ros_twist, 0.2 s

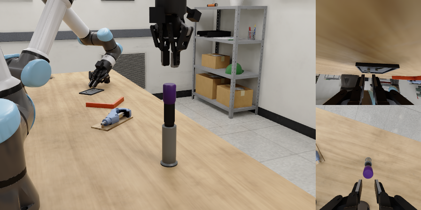R 476 -357 1055, 0 0 -100, 30 -96 0, 28. L 453 566 798, -62 -53 -57, 67 -74 -4, 16. Camera 148 -1066 1163, 37 89 -29, 92 -38 0

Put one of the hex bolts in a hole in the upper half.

right_twist: {linear: {x: 0.000, y: 0.000, z: 0.000}, angular: {x: 0.00, y: 0.00, z: 0.00}}
right_gripper: {position: 0.028}
left_twist: {linear: {x: -0.003, y: -0.002, z: -0.015}, angular: {x: -0.01, y: -0.01, z: -0.06}}
left_gripper: {position: 0.016}
